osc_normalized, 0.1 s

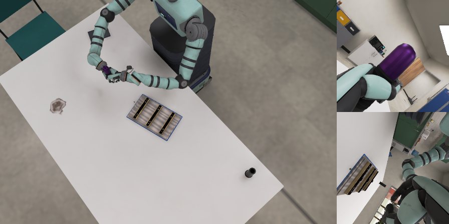R 605 77 176, 45 83 -32, -88 48 0, 2, tips 15 28 91, 15 51 92, 5 36 62. L 618 35 344, 6 -98 17, -100 -6 1, 0, tips 30 -53 87, 16 -28 65, 5 -26 63. Base. Camera 829 980 1909, -19 -29 -94, -76 64 -5

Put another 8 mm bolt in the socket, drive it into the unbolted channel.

[0.000, 0.000, 0.000, 0.000, 0.000, 0.000, 0.94, 0.000, 0.000, 0.000, 0.000, 0.000, 0.000, 0.000, 0.000, 0.000, 0.000, 0.000, 0.018, 0.000, 0.000, 0.000, 1.00, 0.000, 0.000, 0.000, 0.000, 0.000, 0.000, 0.000, 0.000, 0.000, 0.000, 0.000, 0.000]
